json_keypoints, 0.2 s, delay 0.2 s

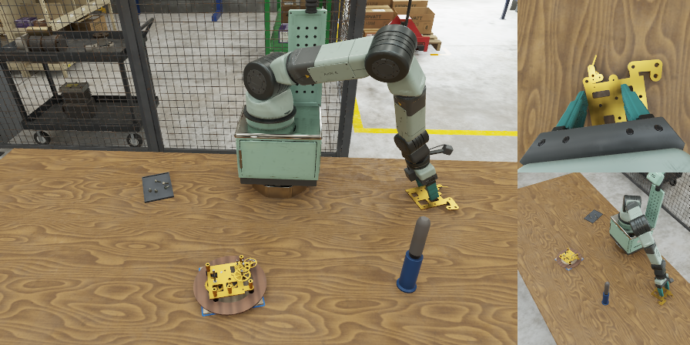R 41 480 20, -13 42 -90, 96 29 0, 62. Camera 1105 63 806, -82 -10 -57, -10 99 -3
{"arm": {"points": [56.3, 429.2, 128.1, 1.9, 467.9, 20.4, 80.1, 491.3, 20.2]}}

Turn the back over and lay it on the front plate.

{"arm": {"points": [56.2, 428.9, 141.5, 6.7, 469.0, 33.7, 75.3, 489.5, 33.6]}}
